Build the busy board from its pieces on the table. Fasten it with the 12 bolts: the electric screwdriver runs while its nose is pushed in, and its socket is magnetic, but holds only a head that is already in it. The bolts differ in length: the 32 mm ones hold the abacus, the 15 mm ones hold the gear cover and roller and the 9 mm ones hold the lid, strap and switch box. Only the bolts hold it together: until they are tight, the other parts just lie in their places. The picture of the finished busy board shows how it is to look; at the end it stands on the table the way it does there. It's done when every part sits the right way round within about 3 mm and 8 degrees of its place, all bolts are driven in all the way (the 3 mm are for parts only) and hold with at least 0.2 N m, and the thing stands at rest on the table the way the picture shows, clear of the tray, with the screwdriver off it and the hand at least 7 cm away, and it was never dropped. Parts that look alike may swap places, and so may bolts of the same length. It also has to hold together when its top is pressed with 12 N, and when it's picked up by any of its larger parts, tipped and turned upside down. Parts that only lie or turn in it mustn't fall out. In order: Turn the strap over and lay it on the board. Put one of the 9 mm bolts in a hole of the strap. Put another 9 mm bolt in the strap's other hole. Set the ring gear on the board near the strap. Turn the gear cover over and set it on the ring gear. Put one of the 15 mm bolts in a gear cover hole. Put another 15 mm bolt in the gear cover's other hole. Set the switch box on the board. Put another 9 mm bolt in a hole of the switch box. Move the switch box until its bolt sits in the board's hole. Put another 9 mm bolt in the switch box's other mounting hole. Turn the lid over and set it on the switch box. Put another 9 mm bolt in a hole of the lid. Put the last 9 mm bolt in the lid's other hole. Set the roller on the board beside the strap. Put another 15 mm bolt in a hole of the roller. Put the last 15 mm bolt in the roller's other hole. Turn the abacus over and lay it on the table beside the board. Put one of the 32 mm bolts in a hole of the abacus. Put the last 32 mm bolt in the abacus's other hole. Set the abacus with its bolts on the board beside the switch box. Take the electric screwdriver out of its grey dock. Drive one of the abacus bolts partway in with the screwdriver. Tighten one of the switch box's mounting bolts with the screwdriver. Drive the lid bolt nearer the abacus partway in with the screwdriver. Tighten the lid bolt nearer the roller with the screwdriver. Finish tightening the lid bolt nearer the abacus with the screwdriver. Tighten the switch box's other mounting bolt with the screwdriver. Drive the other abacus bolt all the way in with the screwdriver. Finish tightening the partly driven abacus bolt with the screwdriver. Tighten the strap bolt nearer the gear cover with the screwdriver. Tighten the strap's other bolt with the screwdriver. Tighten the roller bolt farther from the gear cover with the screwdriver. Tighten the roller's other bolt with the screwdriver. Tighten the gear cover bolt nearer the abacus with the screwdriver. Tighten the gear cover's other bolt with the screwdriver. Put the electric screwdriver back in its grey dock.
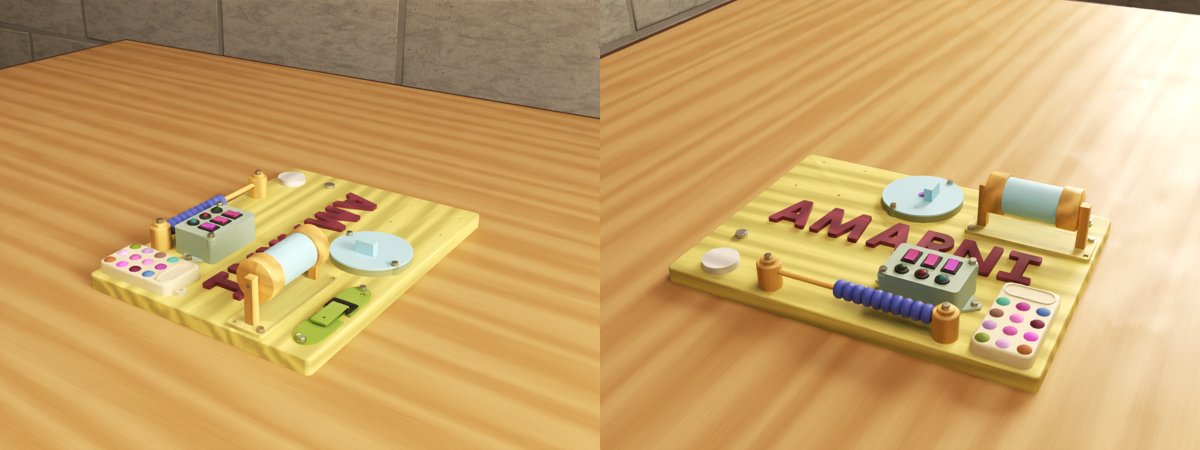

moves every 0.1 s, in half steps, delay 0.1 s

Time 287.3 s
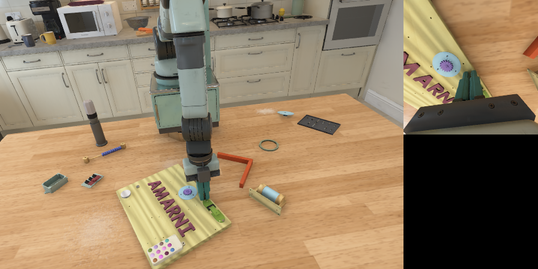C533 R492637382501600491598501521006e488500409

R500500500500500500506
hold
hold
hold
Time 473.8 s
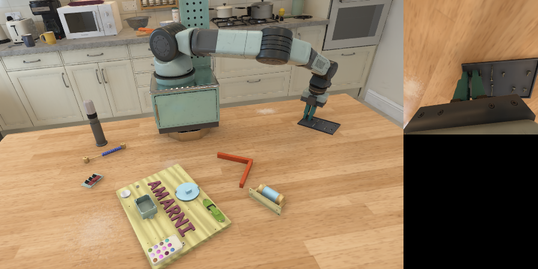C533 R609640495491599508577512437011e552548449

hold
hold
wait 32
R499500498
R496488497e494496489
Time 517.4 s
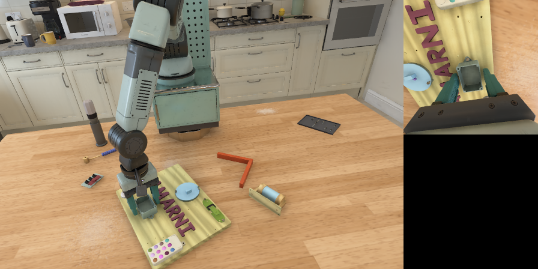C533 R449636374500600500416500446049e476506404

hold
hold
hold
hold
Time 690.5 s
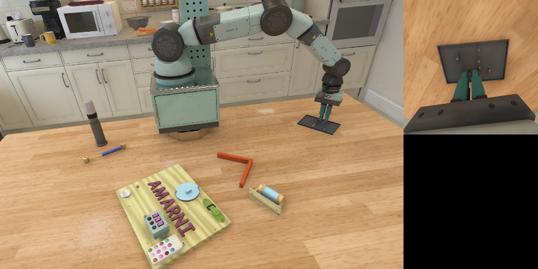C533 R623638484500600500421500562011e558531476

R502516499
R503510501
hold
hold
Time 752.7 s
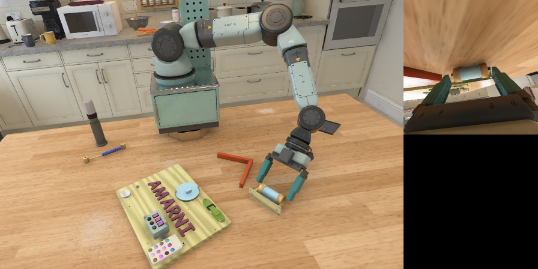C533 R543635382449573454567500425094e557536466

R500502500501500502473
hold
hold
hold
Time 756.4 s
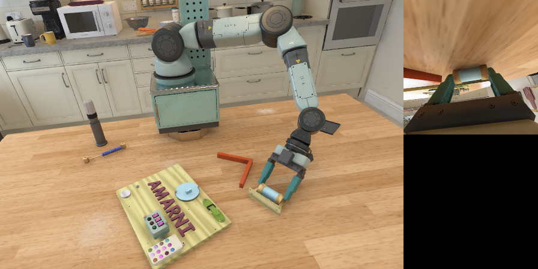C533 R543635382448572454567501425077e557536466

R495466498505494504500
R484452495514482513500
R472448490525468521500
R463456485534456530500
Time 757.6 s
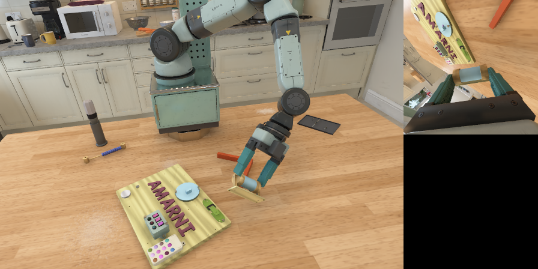C533 R521614374445572457569568526077e543508449

R451472485546446537500
R451472485545446535500
R450476486545444535500
R449488484545444535500
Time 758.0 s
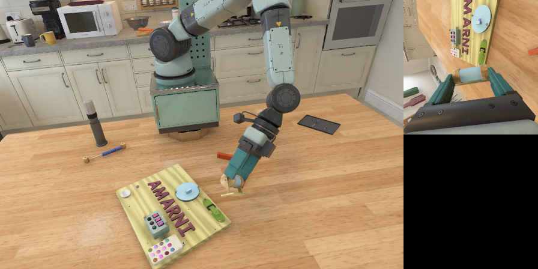C533 R510608370444572459532565569077e534500442

R450502483545446535500
R452514482545446535500
R452522482547446534500
R456528485547446534500
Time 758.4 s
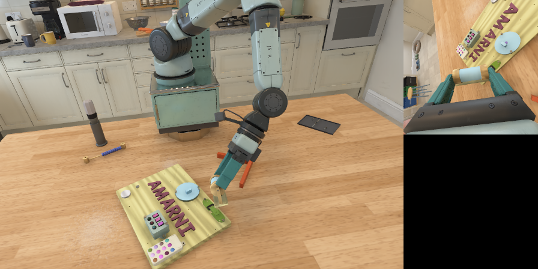C533 R500610367442571460487540591077e527500434

R460528487545448530500
R462530488539454527500
R468528490532464522500
R477524491522476516500
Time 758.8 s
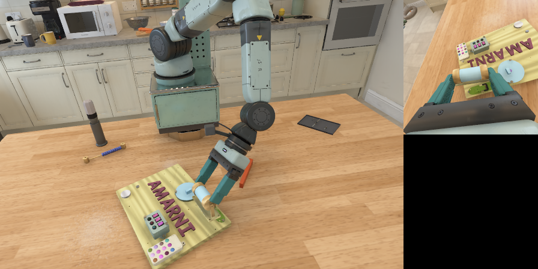C533 R493616364441571461452508587077e523503426

R487518496514486509500
hold
R500502500501498502500
hold
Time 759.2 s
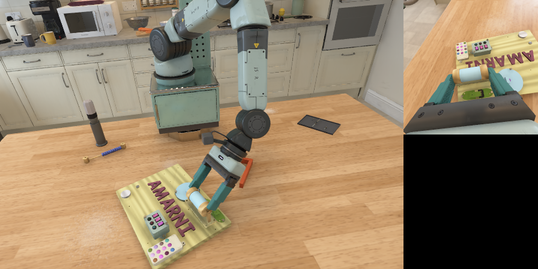C533 R491619364440570462446500584077e523505425

R500500500
hold
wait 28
R500496500503500496500
R500494500505500493500
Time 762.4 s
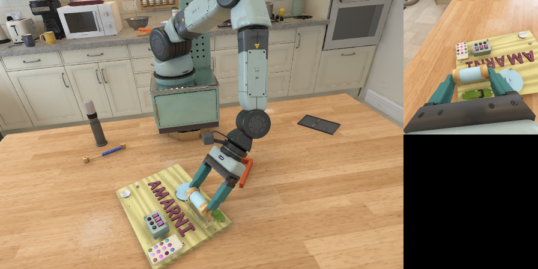C533 R491619364441571462446500584077e522505425

R500498500507500487500
R500506500510500481500
R497510499514500479500
R497512499512500480500
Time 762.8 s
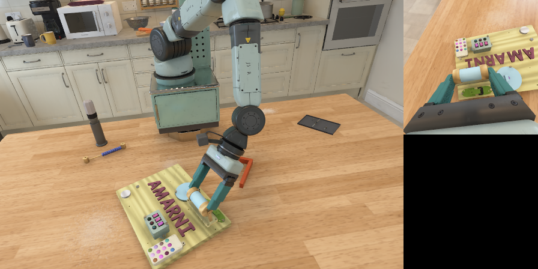C533 R491619364449580467446500584077e514500421

R499510498510500484500
R500506500505500488500
R499502498503500494500
hold
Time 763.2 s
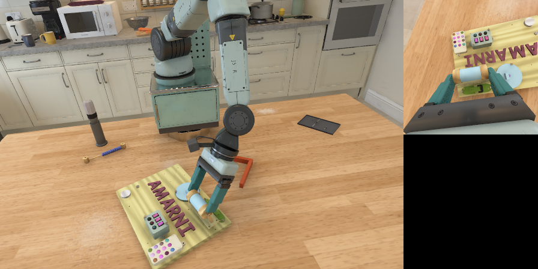C533 R491621364457585471446501584077e508499419

hold
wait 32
R500502500
R501508502
R501516502
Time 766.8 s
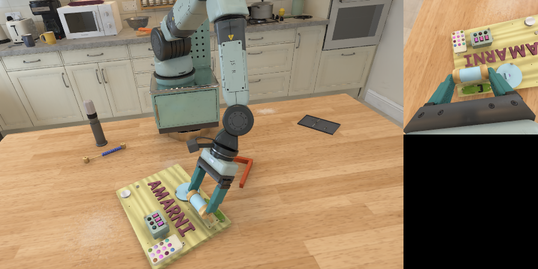C533 R490621363457585471446501584077e508499418

R501520502
R502520499
R502516499
R502512499
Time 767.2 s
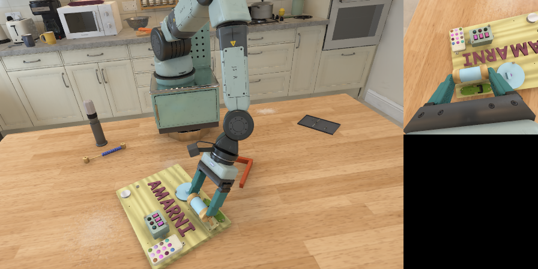C533 R491625364456585471446501584077e510503417

R502506499
R503504496
R504502498
R503504501
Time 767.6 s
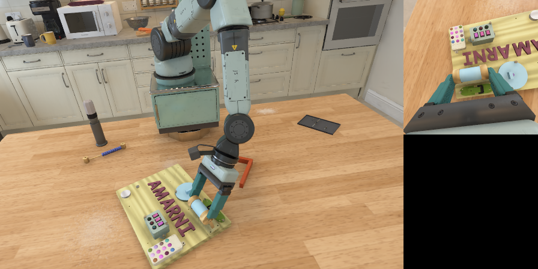C533 R491626363456585472446501584077e510503417

hold
R502504504
R500504504
R497504504
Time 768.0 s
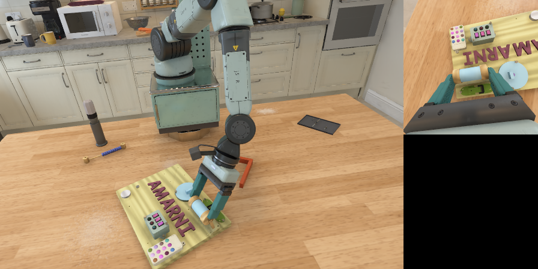C533 R491626363456585471446501584077e511504417

R496504502501500497500
R496504500
hold
R499504498
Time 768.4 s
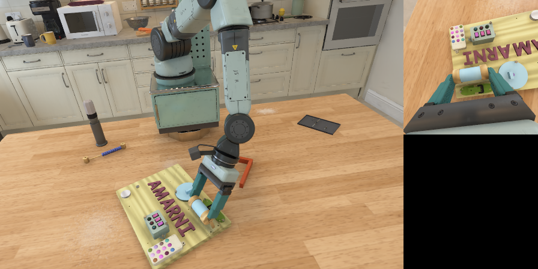C533 R491626363457585471446501584077e510503417

R500504500
hold
R501504502
R501506502
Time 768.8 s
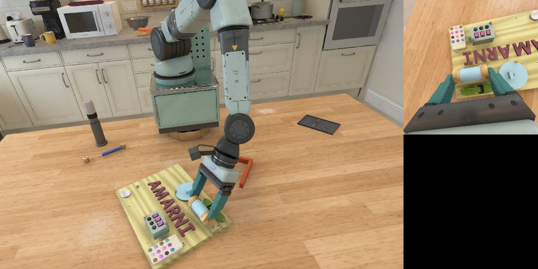C533 R491626363456585471446500584077e510503417

hold
hold
hold
hold
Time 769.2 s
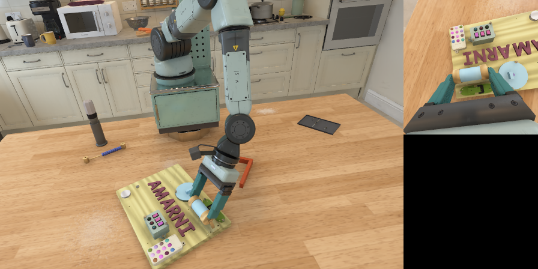C533 R491626363456585471446500584077e511504417

hold
hold
hold
hold
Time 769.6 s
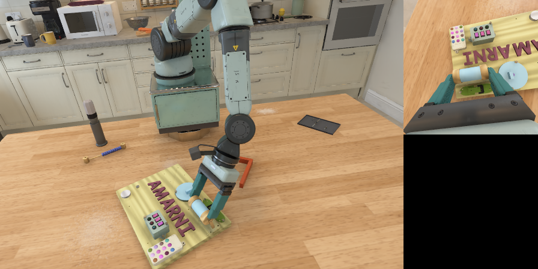C533 R491626363456585471446500584077e511504417

hold
hold
hold
hold
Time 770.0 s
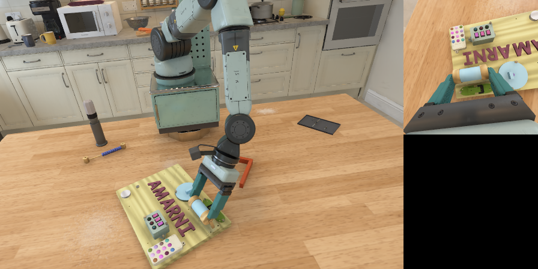C533 R491626363456585471446500584077e511504417

hold
hold
hold
hold
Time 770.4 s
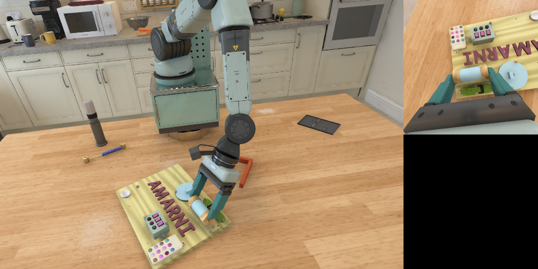C533 R491626363456585471446500584077e511504417

hold
hold
hold
hold
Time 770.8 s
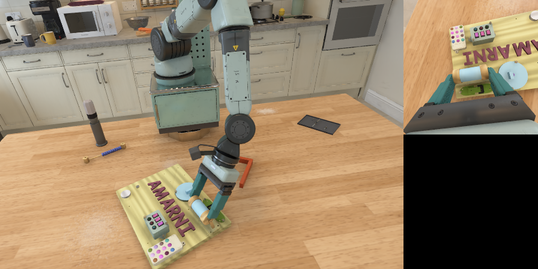C533 R491626363456585471446500584077e511504417

hold
hold
hold
hold
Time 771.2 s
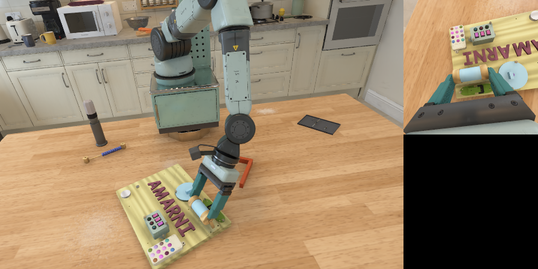C533 R491626363456585471446500584077e511504417

hold
hold
hold
hold
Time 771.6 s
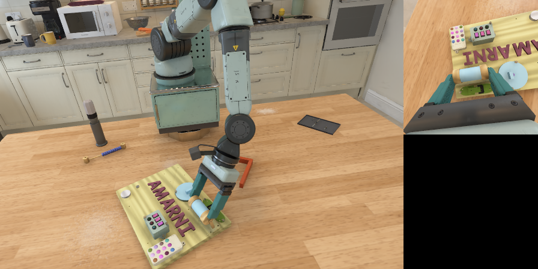C533 R491626363456585471446500584077e511504417

hold
hold
hold
hold
